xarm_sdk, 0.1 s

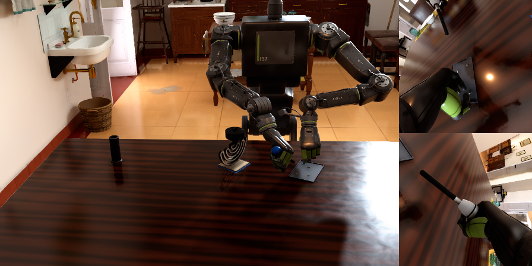R 709 -16 126, 43 -24 -87, 34 94 -9, 0, tips 35 63 103, 20 37 69, 5 35 69, -9 31 65, -22 30 63. L 411 114 19, -11 4 -99, -99 5 11, 0, tips 18 -36 106, 18 -59 108, 6 -44 74, -10 -40 66, -22 -39 59. Base. Camera 1986 -103 828, -91 -11 -40, -11 99 -4
right.set_servo_cartesian([709.4, -16.1, 126.3, -174.3, 29.2, 162.7])
right.set_gripper_position(0)
right.move_thumb(35.1, 63.5, 102.5)
right.move_index(20.0, 36.7, 69.5)
right.move_middle(5.3, 35.4, 69.3)
right.move_ring(-8.9, 30.7, 64.6)
right.move_little(-21.6, 29.9, 62.5)
left.set_servo_cartesian([411.2, 113.6, 19.3, 173.8, 2.1, -92.9])
left.set_gripper_position(3)
left.move_thumb(17.5, -35.8, 106.4)
left.move_index(18.3, -58.5, 107.6)
left.move_middle(5.8, -43.8, 74.3)
left.move_ring(-10.2, -40.1, 65.8)
left.move_little(-21.6, -39.0, 59.4)
base.move(0.0, 0.0, 0.0)

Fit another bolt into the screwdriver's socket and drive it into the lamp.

right.set_servo_cartesian([709.0, -15.9, 127.3, -174.3, 29.0, 162.6])
right.move_thumb(34.1, 65.0, 101.9)
right.move_index(21.2, 43.7, 55.5)
right.move_middle(5.1, 44.4, 55.4)
right.move_ring(-10.0, 41.8, 55.0)
right.move_little(-21.4, 39.0, 47.6)
left.set_servo_cartesian([410.9, 109.9, 7.9, 175.7, 2.1, -91.5])
left.set_gripper_position(2)
left.move_thumb(17.4, -35.9, 106.4)
left.move_index(18.1, -58.3, 107.4)
left.move_middle(5.7, -44.0, 74.6)
left.move_ring(-10.3, -40.8, 65.1)
left.move_little(-21.5, -39.0, 59.4)
